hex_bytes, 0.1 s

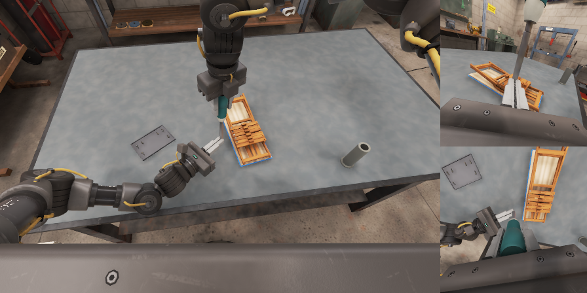R 4 423 391, -1 100 1, 82 0 57, 35. L -2 583 384, 70 2 71, 71 0 -70, 2. Base. Head 0 58. Camera 683, 0 85 53, 100 0 0

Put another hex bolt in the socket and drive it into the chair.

800800800800800800FFF7EC7FD802800800800FFF800800800800800
